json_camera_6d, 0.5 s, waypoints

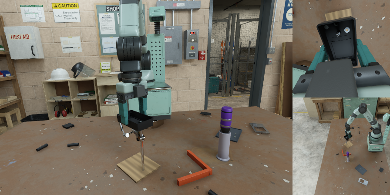R -41 67 538, 4 97 24, -74 19 -64, 69. Camera 391, -4 -97 -24
{"arm": {"position": [-0.041, 0.067, 0.538], "rotation": [0.667, 0.153, -0.729, -0.744, 0.194, -0.639], "gripper": 0.069}}

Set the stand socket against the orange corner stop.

{"arm": {"position": [-0.041, 0.056, 0.535], "rotation": [0.667, 0.154, -0.729, -0.744, 0.194, -0.639], "gripper": 0.060}}
